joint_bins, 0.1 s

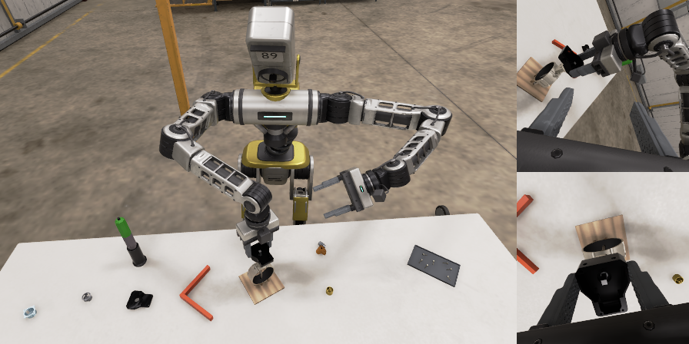R joints 101 13 -108 77 -76 78 -153, 492 -34 184, 0 0 -100, -56 83 0, 58. L joints 100 74 -104 115 -27 40 -19, 425 144 319, 21 -91 -35, -54 -41 74, 70. Torso joints 410. Base. Camera 1024 25 944, -75 -7 -65, -7 100 -3

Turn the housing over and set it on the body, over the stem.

128 128 128 128 128 128 128 168 128 128 128 128 128 128 128 164 128 128 128 128
